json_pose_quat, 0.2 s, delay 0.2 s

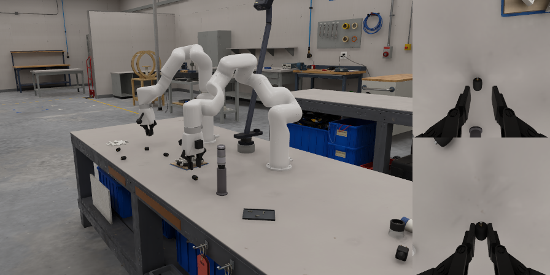R 372 -517 841, -6 10 -99, 54 -83 -12, 20. L 483 217 836, -3 -2 -100, -100 -7 3, 37. Camera 1298 1582 1344, -53 -82 -24, -84 55 -2
{"right": {"position": [0.372, -0.517, 0.841], "rotation": [0.056, -0.957, -0.285, 0.017], "gripper": 0.020}, "left": {"position": [0.483, 0.217, 0.836], "rotation": [0.017, 0.732, -0.681, -0.006], "gripper": 0.037}}

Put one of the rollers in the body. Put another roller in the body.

{"right": {"position": [0.382, -0.416, 0.842], "rotation": [0.080, -0.958, -0.275, 0.025], "gripper": 0.000}, "left": {"position": [0.486, 0.229, 0.833], "rotation": [0.003, 0.711, -0.703, -0.005]}}
